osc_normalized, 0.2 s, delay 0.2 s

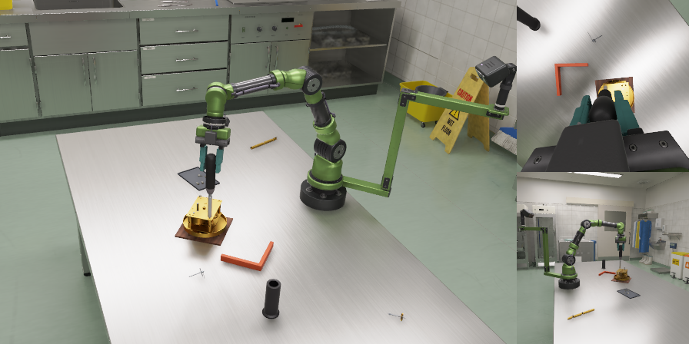R 421 -266 272, 28 7 -96, 22 -97 0, 36. Camera 1715 333 1079, -82 -28 -50, -36 93 7

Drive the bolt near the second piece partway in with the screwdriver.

[0.008, 0.003, -0.013, 0.000, 0.000, 0.000, 1.00]
